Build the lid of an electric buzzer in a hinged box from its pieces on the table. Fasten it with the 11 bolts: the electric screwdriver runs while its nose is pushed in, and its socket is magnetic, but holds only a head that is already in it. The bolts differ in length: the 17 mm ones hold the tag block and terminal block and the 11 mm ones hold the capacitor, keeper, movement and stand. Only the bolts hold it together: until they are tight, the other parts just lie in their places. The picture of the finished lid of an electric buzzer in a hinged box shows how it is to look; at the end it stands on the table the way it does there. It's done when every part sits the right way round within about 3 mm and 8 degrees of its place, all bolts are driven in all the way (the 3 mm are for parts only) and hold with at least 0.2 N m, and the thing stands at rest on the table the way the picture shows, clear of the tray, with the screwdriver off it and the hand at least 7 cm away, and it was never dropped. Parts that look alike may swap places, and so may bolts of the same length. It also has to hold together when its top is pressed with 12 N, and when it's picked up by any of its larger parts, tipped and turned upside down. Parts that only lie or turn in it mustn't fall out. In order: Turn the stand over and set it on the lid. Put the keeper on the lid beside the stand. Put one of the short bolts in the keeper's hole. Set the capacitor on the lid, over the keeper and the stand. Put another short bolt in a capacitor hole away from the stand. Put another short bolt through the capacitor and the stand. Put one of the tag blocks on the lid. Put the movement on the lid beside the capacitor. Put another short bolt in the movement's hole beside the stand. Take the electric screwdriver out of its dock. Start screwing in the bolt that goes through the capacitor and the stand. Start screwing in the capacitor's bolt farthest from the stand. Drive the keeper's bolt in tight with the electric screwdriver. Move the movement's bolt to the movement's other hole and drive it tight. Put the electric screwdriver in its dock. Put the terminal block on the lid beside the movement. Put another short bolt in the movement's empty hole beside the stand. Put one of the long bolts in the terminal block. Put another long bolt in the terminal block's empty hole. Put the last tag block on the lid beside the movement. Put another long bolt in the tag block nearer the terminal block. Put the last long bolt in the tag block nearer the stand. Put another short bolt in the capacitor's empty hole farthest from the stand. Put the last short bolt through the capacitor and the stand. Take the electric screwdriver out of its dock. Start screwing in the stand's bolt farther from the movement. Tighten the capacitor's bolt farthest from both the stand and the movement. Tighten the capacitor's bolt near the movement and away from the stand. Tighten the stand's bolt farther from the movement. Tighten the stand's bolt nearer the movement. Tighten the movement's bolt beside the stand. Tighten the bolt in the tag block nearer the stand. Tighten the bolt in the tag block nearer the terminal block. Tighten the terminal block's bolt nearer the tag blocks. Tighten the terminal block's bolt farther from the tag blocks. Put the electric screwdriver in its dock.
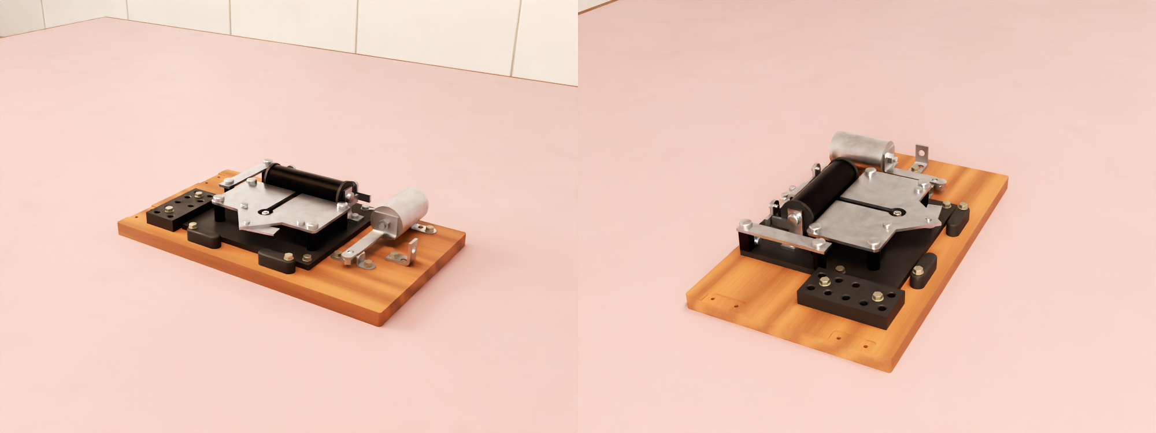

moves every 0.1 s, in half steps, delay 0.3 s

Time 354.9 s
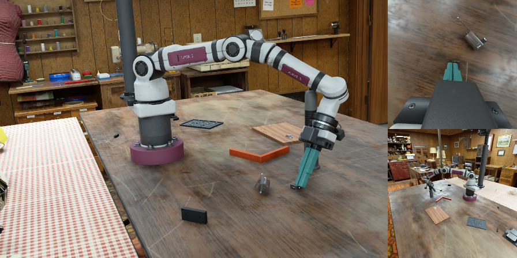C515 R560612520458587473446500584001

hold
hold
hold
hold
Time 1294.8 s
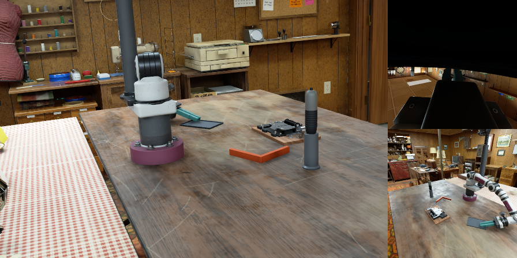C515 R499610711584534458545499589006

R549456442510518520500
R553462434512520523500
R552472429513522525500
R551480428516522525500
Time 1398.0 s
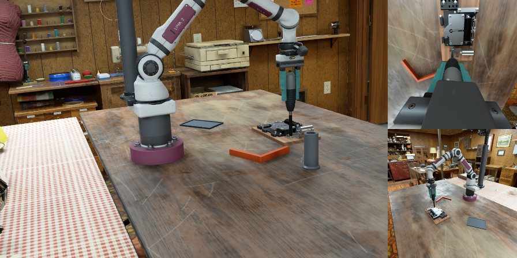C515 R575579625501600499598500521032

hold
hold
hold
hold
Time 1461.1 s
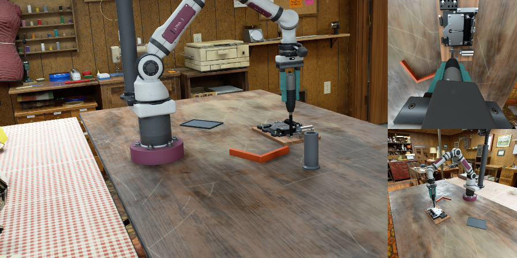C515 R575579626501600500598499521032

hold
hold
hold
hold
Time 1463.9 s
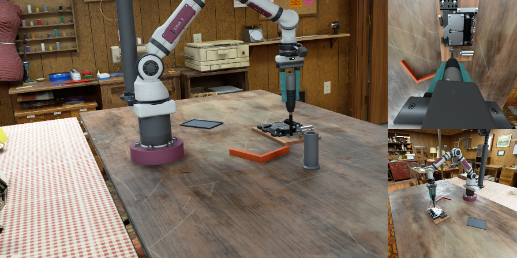C515 R575579625501600500598499521032

hold
hold
hold
hold
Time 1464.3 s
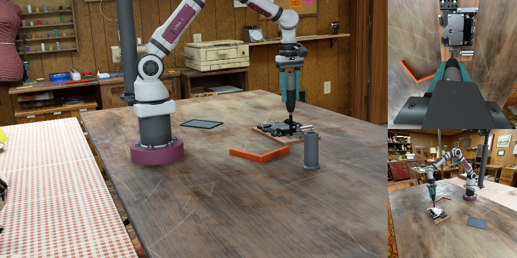C515 R575579625501600500598499521032

hold
hold
hold
hold
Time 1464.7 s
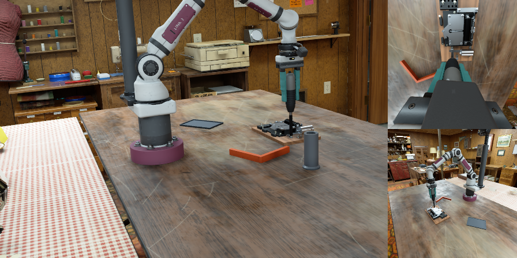C515 R575579626501600500598499521032

hold
hold
hold
hold
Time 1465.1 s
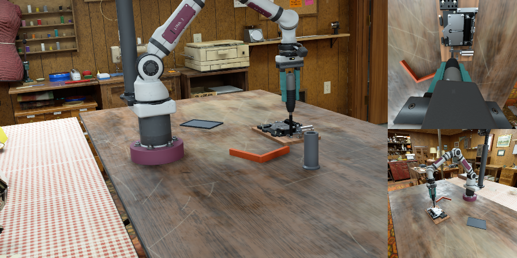C515 R575579625501600500598499521032

hold
hold
hold
hold
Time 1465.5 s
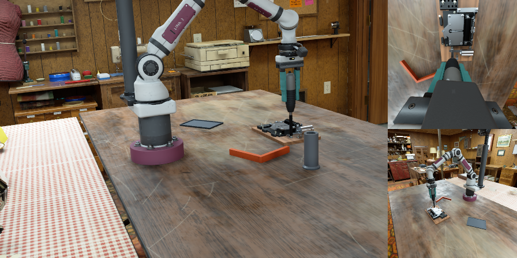C515 R575579626501600500598499521032

R499504498
R500500500
R498498501
R500498503
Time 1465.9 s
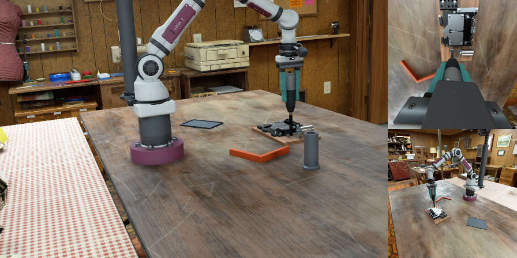C515 R575579625501600500598499521032

R498496501
R500494500
R502492499
R502492496
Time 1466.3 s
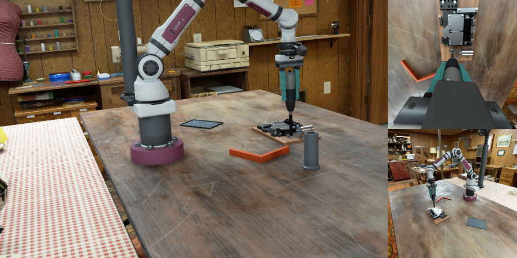C515 R575579626501600499598499521032

R500494490
R499496486
R499502486
R501506487
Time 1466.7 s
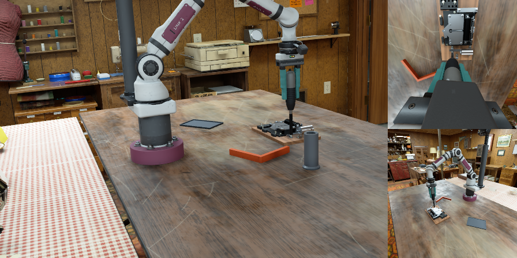C515 R575577625501600499598499521032

R500508493
R499508498
R499508498
R499506498
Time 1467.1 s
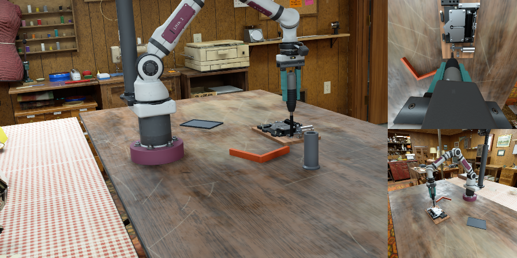C515 R575578622501600499598499522032

R499504498
R500504500
hold
R500504500
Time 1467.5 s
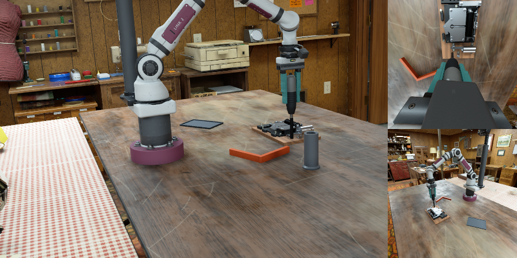C515 R575580622501600499598499521032

hold
hold
hold
hold
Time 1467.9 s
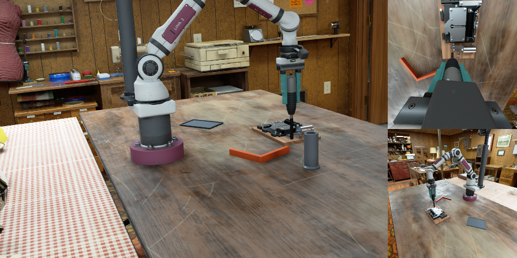C515 R575581622501600499598499521032

hold
hold
hold
hold
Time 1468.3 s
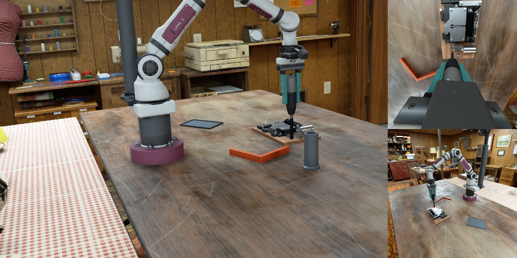C515 R575581622501600499598499521032

hold
hold
hold
hold
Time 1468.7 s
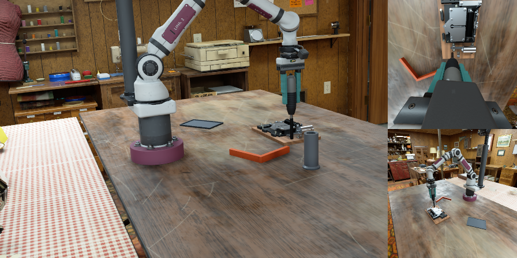C515 R575581622501600499598499521032

hold
hold
hold
hold
hold
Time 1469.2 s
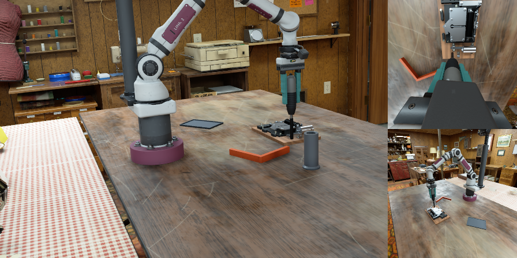C515 R575581622501600499598499521032

hold
hold
hold
hold
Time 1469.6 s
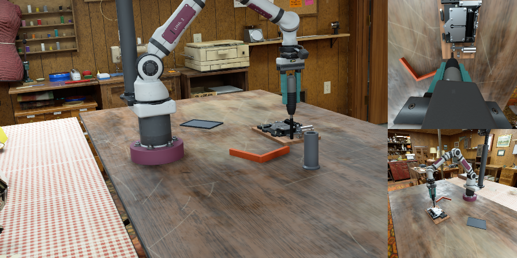C515 R575581622501600499598499521032

hold
hold
hold
hold
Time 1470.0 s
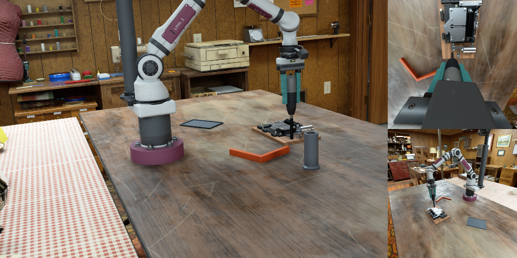C515 R575581622501600499598499521032

hold
hold
hold
hold
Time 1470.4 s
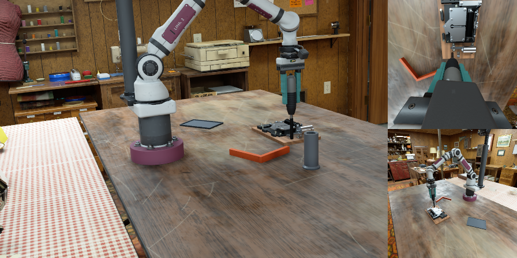C515 R575581622501600499598499521032

hold
hold
hold
hold
hold
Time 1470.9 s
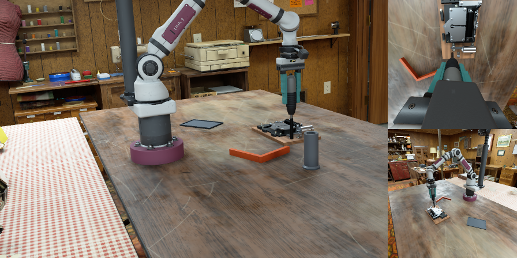C515 R575581622501600499598499521032

hold
hold
hold
hold
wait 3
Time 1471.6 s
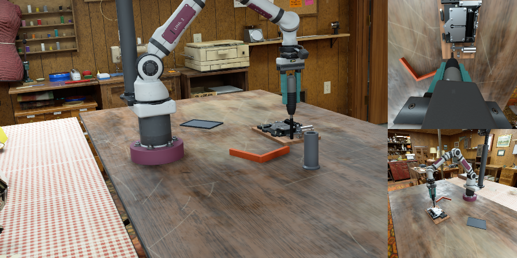C515 R575581622501600499598499521032

hold
hold
hold
hold
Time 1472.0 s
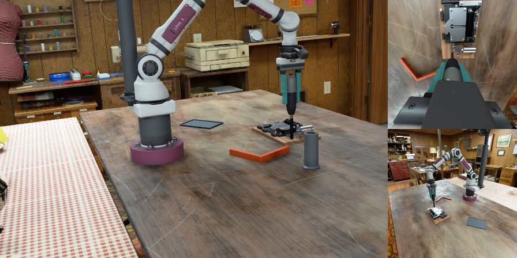C515 R575581622501600499598499521032

hold
hold
hold
hold
hold
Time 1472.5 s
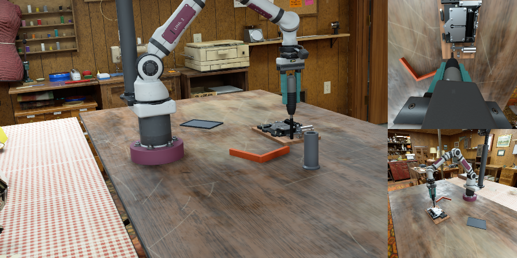C515 R575581622501600499598499521032

hold
hold
hold
hold
hold
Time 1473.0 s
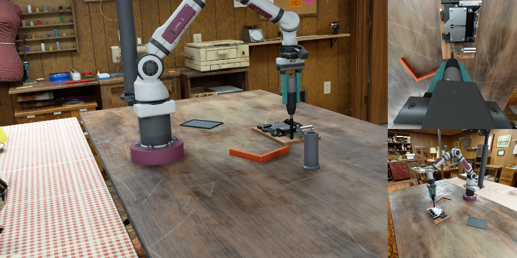C515 R575581622501600499598499521032

hold
hold
hold
hold
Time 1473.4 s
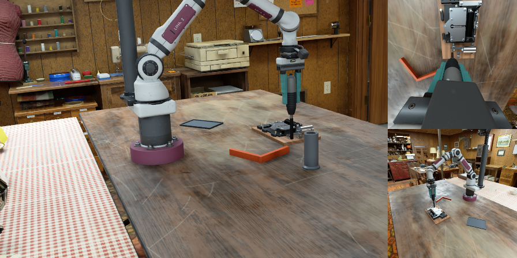C515 R575581622501600499598499521032

hold
hold
hold
hold
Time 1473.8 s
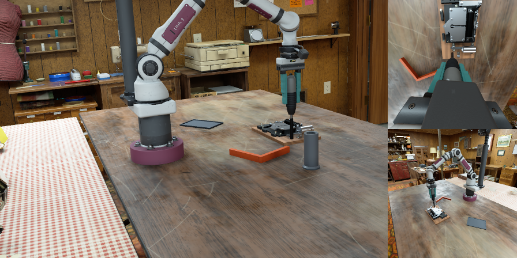C515 R575581622501600499598499521032

hold
hold
hold
hold
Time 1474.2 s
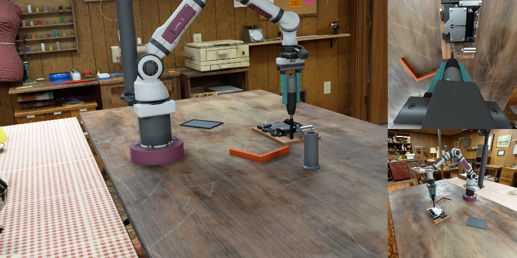C515 R575581622501600499598499521032

hold
hold
hold
hold
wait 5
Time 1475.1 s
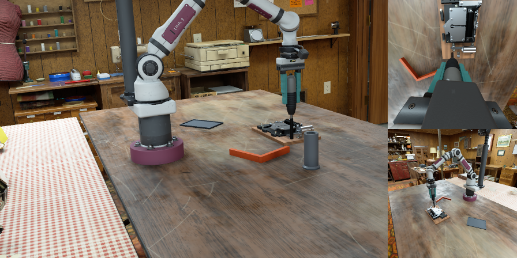C515 R575581622501600499598499521032

hold
hold
hold
hold
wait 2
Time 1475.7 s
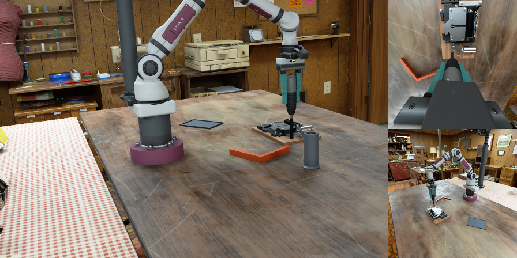C515 R575581622501600499598499521032

hold
hold
hold
hold
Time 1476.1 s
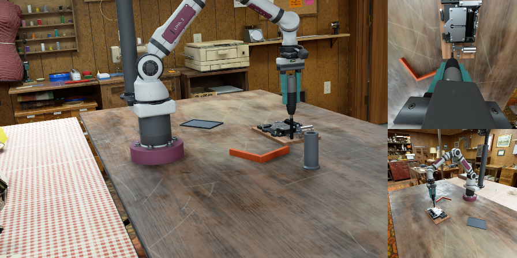C515 R575581622501600499598499521032

hold
R502502499
R502498499
R502494499
R500490500
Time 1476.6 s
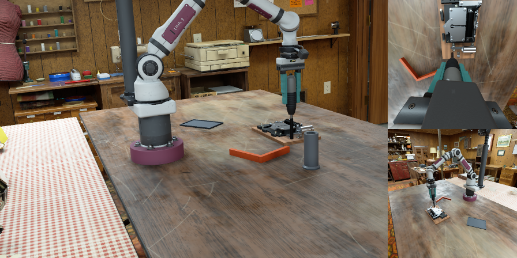C515 R575581622501600499598499521032

R500488500
R500488500
R501490502
R500492507
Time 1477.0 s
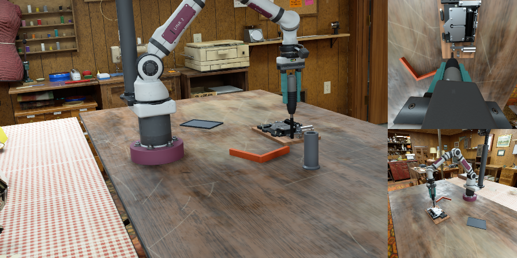C515 R575580622501600499598499521032

R499496513
R499498513
R500500510
R499500506
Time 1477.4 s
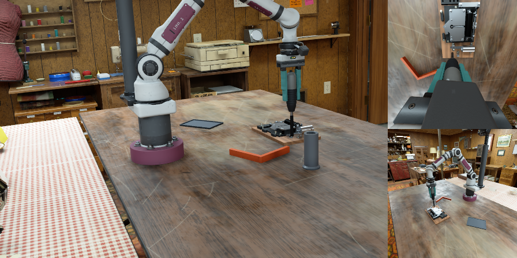C515 R575578622501600499598499522032

hold
R500500500
hold
R500500500
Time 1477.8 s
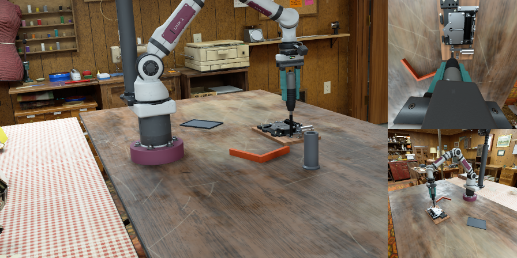C515 R575578625501600499598499522032

hold
R500502500
hold
hold
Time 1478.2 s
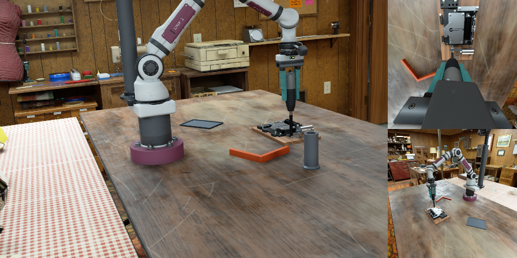C515 R575578625501600499598499521032

hold
hold
hold
hold
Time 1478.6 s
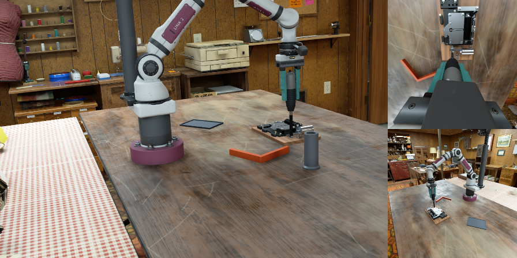C515 R575578625501600499598499521032

hold
hold
hold
hold
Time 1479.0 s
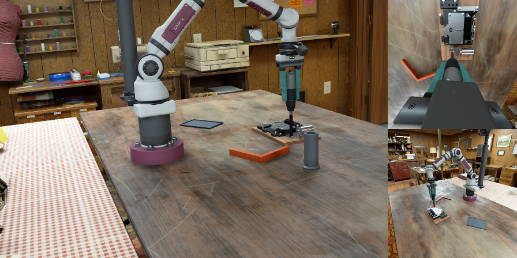C515 R575578625501600499598499521032

hold
hold
hold
hold
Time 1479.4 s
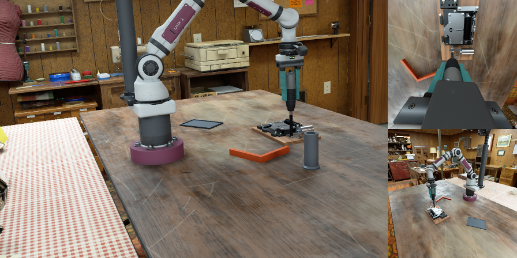C515 R575578625501600499598499521032

R500502497
hold
R499500496
hold
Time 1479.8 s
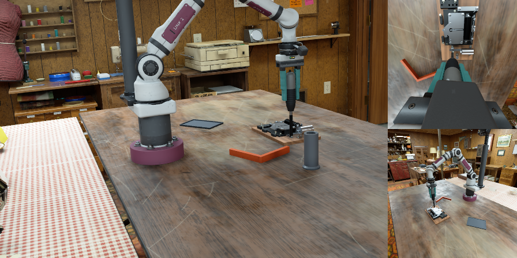C515 R575578625501600499598499521032

hold
R499498498
hold
hold
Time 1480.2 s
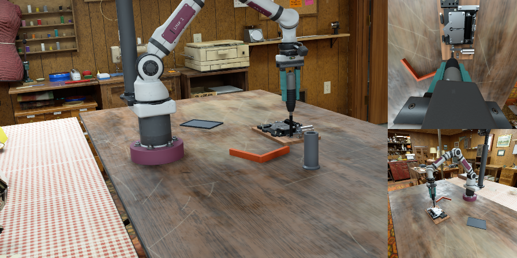C515 R575579624501600499598499521032

hold
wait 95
R501494502
R500488500
R488488494
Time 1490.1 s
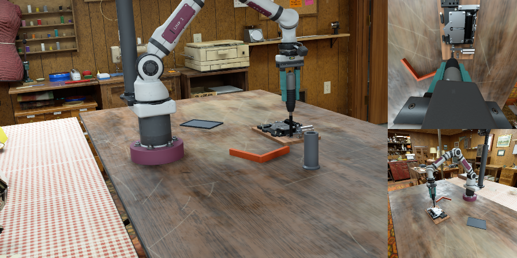C515 R574579624501600499598499521032

R473490487
R472494489
R481498491
R489500495
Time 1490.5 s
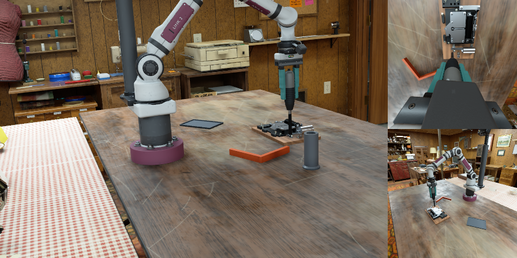C515 R573577623502600499598499521032

hold
hold
hold
hold
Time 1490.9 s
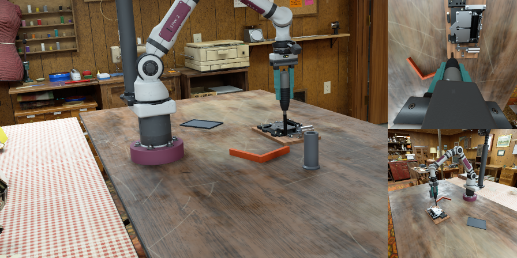C515 R569577621501600499598499521032

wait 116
R503498500
R507494502500500503500
R515494507498500504500
R524494512496500508500
R530498517495500511500
R535502521497500512500
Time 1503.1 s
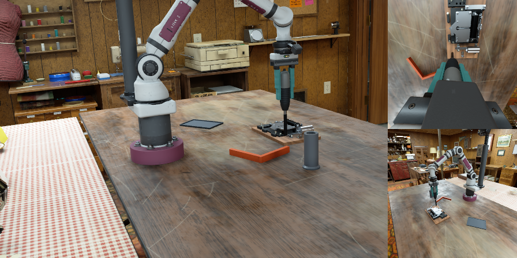C515 R570576622500600499598500521032

R533506521497500510500
R525508517498500507500
R515510511498500504500
R506508505
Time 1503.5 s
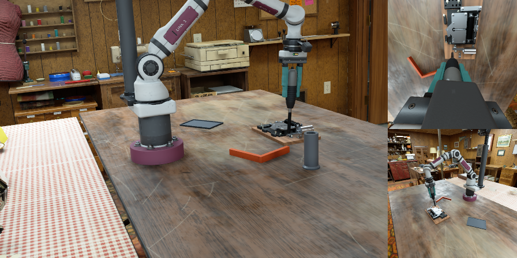C515 R576576625492600496597509521032

R503504500
hold
hold
hold
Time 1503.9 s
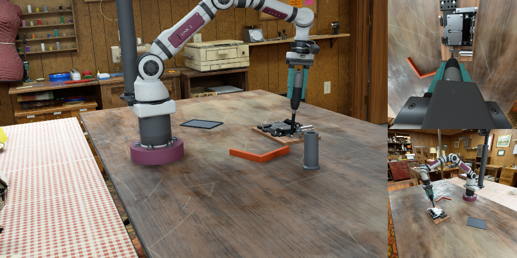C515 R580578628488599494597513521032

hold
hold
hold
R500498500
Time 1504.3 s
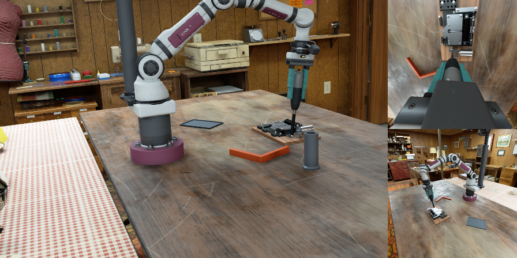C515 R580578627488599494597513521032

R499498498
hold
hold
hold
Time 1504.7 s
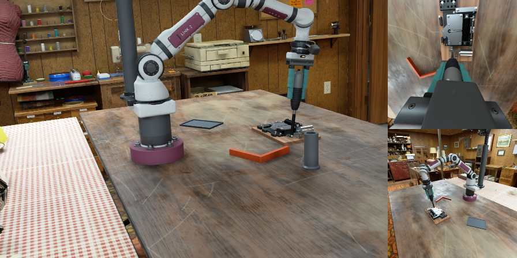C515 R580578627488599494597513521032

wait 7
R500500500
hold
R500500500
R500500500
R500502500
